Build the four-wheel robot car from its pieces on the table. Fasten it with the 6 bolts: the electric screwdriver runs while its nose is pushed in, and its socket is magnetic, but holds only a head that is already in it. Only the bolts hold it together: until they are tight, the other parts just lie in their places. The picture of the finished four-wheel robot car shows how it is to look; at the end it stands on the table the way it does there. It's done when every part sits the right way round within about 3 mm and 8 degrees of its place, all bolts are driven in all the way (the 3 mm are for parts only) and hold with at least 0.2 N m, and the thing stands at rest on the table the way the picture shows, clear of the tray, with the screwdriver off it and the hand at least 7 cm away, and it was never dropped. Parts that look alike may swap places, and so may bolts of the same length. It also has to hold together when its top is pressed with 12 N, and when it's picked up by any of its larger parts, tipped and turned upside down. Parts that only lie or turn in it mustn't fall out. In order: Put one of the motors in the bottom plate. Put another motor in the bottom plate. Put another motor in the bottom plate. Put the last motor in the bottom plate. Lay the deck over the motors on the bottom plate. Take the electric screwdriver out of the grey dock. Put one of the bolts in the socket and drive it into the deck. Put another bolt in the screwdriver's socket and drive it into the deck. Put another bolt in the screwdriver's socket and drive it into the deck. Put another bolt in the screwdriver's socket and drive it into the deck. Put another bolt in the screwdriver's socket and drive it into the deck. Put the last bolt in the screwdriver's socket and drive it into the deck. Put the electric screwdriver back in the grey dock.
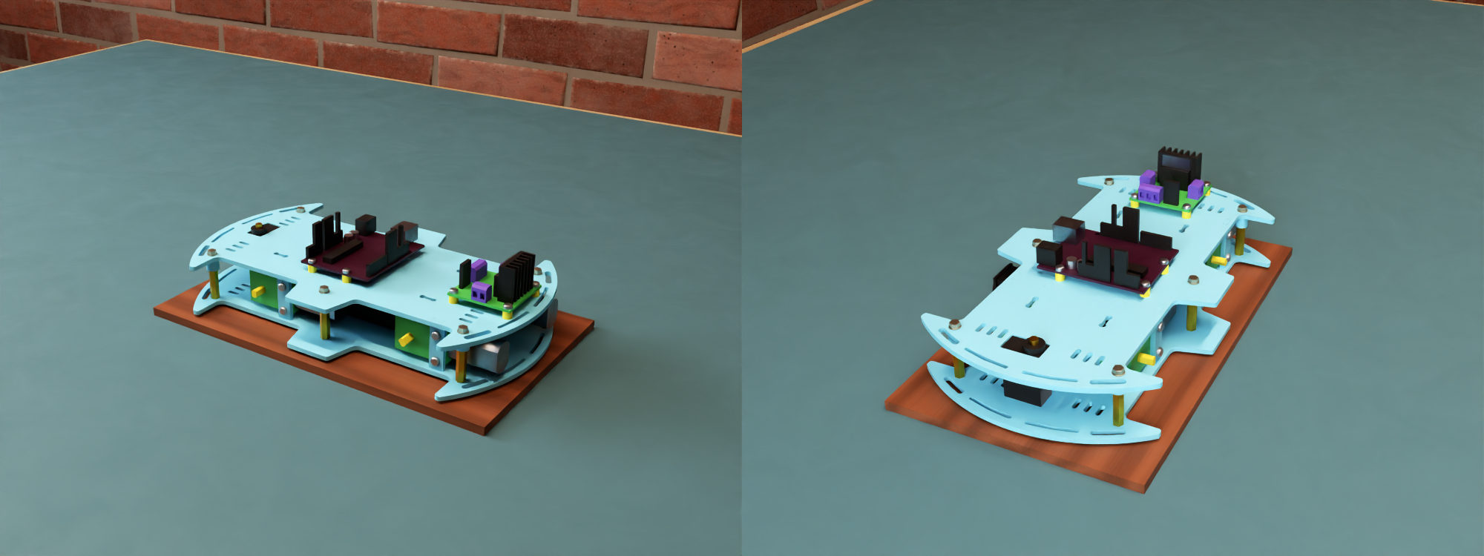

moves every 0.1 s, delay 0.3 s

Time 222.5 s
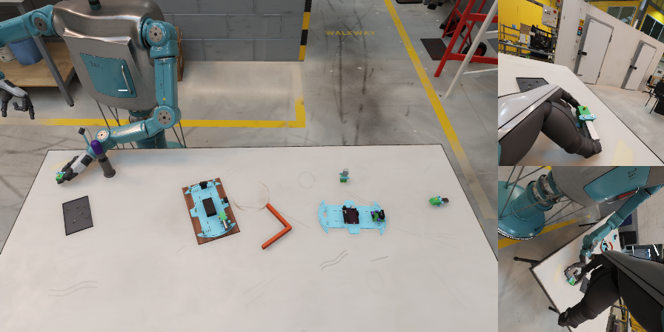C550 R271731509488585449599516505058t515497624i515596626m506543574e225696592 L308779474416553488494512599046t516495624i515411626m506456574e415738515

Lt500485500i501513500m500500497
Lt500483499i501515499
Lt501482499i501516499m500500497
Lm500500497
Lm500500497
L500498500m500500497
L499490501m500500497
L499480501m500500497
L500469500m500500497
L501461500m500500497
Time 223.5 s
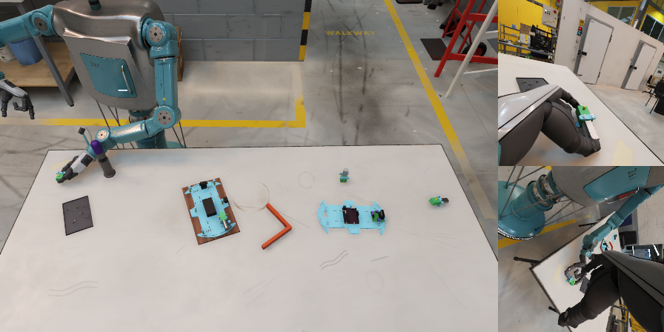C550 R271731509488585449599516505058t515497624i515596626m506543574e225696592 L308778474416553488494512599043t516493624i515413625m506456568e415738515

L501455499m500499498e507486483
L500451499
L500450500m500499499e503482481
L500450500
L499452500e498482483
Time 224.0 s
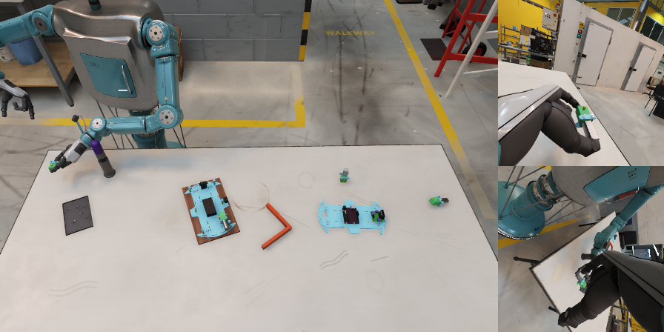C550 R271731509488585449599516505058t515497624i515596626m506543574e225696592 L308759474416553488494512599043t516493624i515413625m506456563e419733510

L498456500
L499461500
L500470500e496488489
L500484500
hold
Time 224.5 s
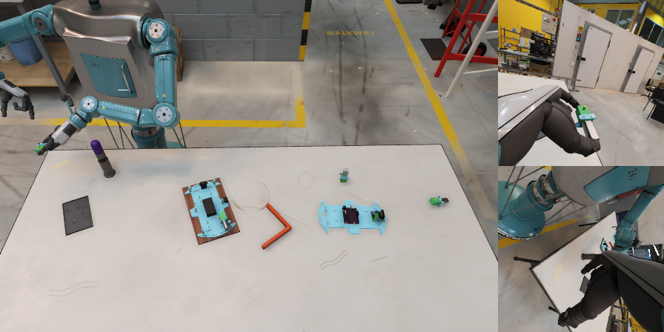C550 R271731509488585449599516505058t515497624i515596626m506543574e225696592 L308734474416553488494512599044t516492624i515413625m506455563e419724501

hold
L500499500499500500500
hold
L500500500
hold
hold
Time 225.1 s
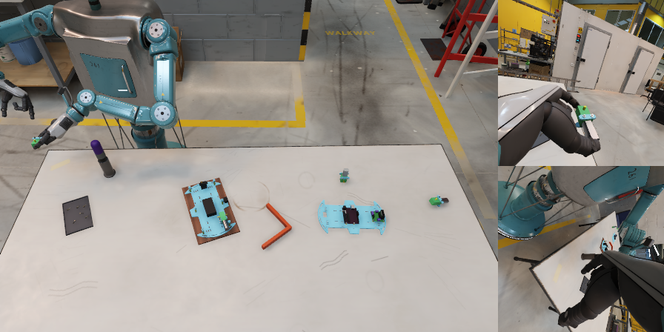C550 R271731509488585449599516505058t515497624i515596626m506543574e225696592 L308728474416553488494512599044t516492624i515413625m506455563e418721498

hold
Lt502483499
hold
hold
hold
hold
hold
hold
hold
hold
hold
hold
hold
hold
hold
hold
hold
Lt501483499
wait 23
B501501500
B504508500
B510519500
B516532500
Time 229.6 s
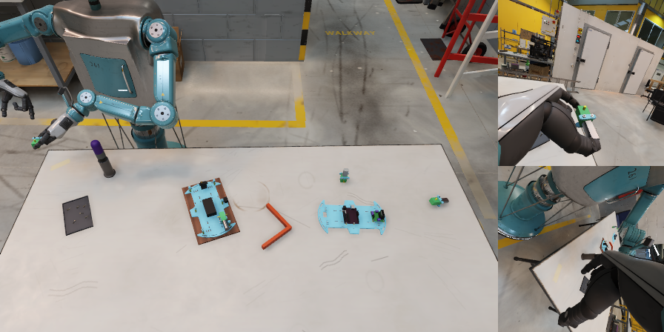C550 R271731509488585449599516505058t515497624i515596626m506543574e225696592 L308728474416553488494513599044t516492624i515413625m506455563e418721498

B522542500
B526549501
B527553501
B527552500
B525548500
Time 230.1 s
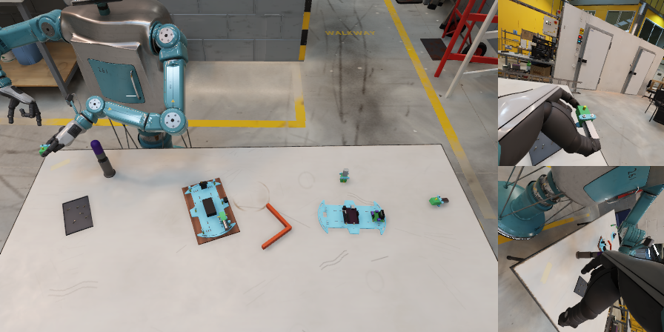C550 R282731500488585449599516505058t515497624i515596626m506543574e235696583 L319728465416553488494513599044t516492624i515413625m506455563e429721489

B521541500
B516531500
B510519500
hold
hold
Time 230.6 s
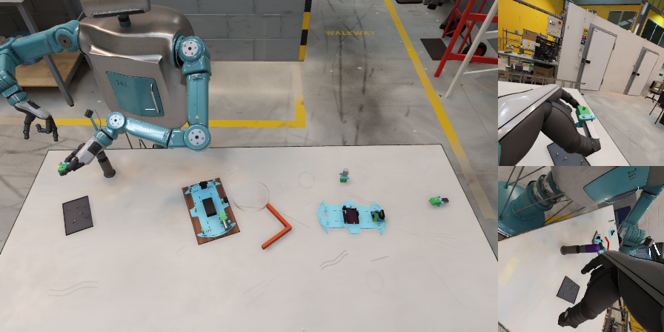C550 R307731478488585449598517505058t515497624i515596626m506543574e258696563 L344729443416553488494513599044t516492624i515413625m506455563e452721469

hold
hold
hold
hold
hold
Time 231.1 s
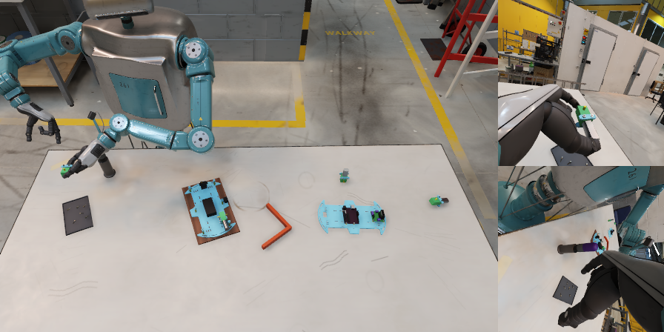C550 R309731476488585449599516505058t515497624i515596626m506543574e262696559 L346728442416553488494513599044t516492624i515413625m506455563e456721466

hold
hold
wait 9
L503501500498502500500
L512504499494506499500
L522507499490510497500
